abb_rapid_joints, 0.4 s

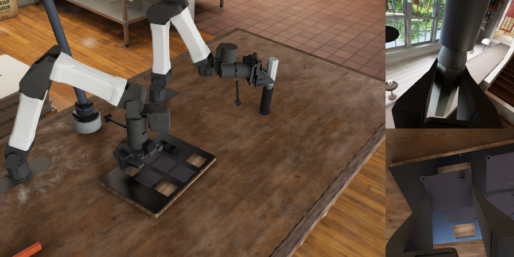R joints 39 23 91 65 89 32, 303 -68 58, 0 1 -100, -13 99 1, 60. L joints -22 -1 149 -56 117 1, 420 530 143, 65 76 -3, -76 65 0, 34. Camera 1034 -653 883, -51 62 -60, 75 66 4
T_ROB_R: MoveAbsJ [39.4,22.8,91.4,65.3,89.4,32.2], vmax, fine, tool0;
T_ROB_R: g_MoveTo 59.9;
T_ROB_L: MoveAbsJ [-22.1,-1.2,148.9,-56.1,117.2,0.7], vmax, fine, tool0;
T_ROB_L: g_MoveTo 33.9;

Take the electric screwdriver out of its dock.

T_ROB_R: MoveAbsJ [40.9,24.8,92.0,62.5,89.4,34.4], vmax, fine, tool0;
T_ROB_R: g_MoveTo 57.5;
T_ROB_L: g_MoveTo 23.7;
